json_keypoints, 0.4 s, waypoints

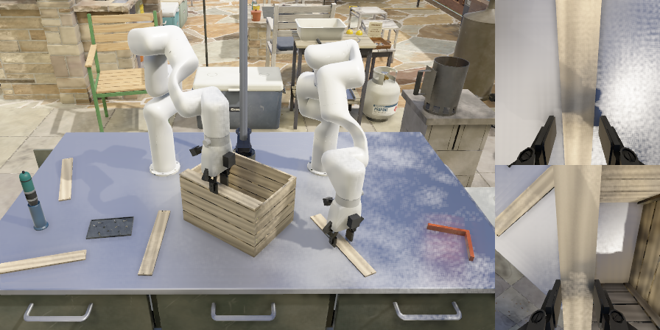R 473 -76 213, 0 0 -100, -79 61 0, 42. L 520 320 29, 0 0 -100, -41 91 0, 58. Camera 1581 5 976, -85 1 -53, 1 100 0
{"right": {"points": [472.9, -76.3, 332.9, 497.5, -94.9, 212.9, 448.8, -57.2, 212.9]}, "left": {"points": [520.1, 320.3, 149.0, 503.6, 355.3, 29.0, 535.8, 284.6, 29.1]}}

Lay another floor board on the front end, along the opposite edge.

{"right": {"points": [473.2, -76.7, 329.5, 494.4, -92.7, 209.5, 452.5, -60.2, 209.5]}, "left": {"points": [519.2, 320.3, 146.4, 507.8, 344.5, 26.4, 530.2, 295.5, 26.5]}}
